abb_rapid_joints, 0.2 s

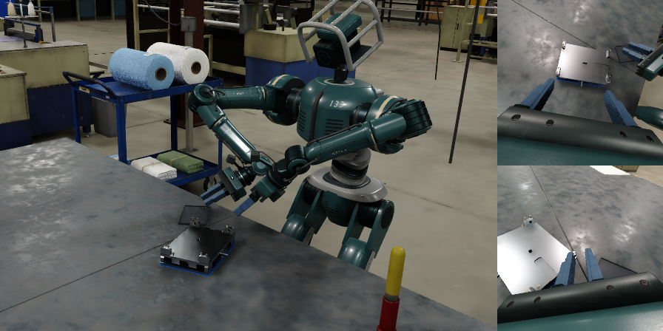R joints 97 21 -134 125 -149 102 125, 446 -187 121, 77 -42 -48, -29 -90 31, 20. L joints -65 144 51 100 132 -26 -35, 518 60 208, 24 -63 -74, -94 -35 0, 90. Torso joints 372. Base. Camera 1496 991 816, -68 -65 -34, -70 72 3
T_ROB_R: MoveAbsJ [97.0,21.3,-134.4,125.3,-148.9,102.4,125.5], vmax, fine, tool0;
T_ROB_R: g_MoveTo 19.7;
T_ROB_L: MoveAbsJ [-64.9,144.0,51.2,100.3,132.3,-25.9,-34.7], vmax, fine, tool0;
T_ROB_L: g_MoveTo 90.0;
Set_torso [372.0];
Set_base [0.0,0.0,0.0];

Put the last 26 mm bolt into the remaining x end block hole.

T_ROB_R: MoveAbsJ [102.4,24.8,-137.2,129.4,-144.8,94.8,112.2], vmax, fine, tool0;
T_ROB_R: g_MoveTo 16.7;
T_ROB_L: MoveAbsJ [-64.8,144.0,51.2,100.3,132.3,-25.9,-34.6], vmax, fine, tool0;
